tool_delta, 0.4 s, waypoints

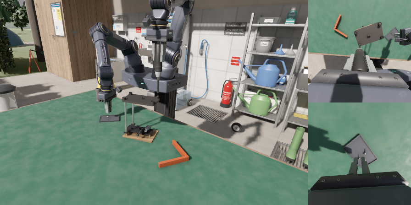R -255 451 977, 0 100 1, -38 1 -92, 11. L 23 118 818, 0 100 1, -75 0 66, 33. Base. Camera 501, 1 37 93, 100 -3 0

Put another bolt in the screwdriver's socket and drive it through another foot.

R500500537499500505500 L500500499500500500468 B500500500
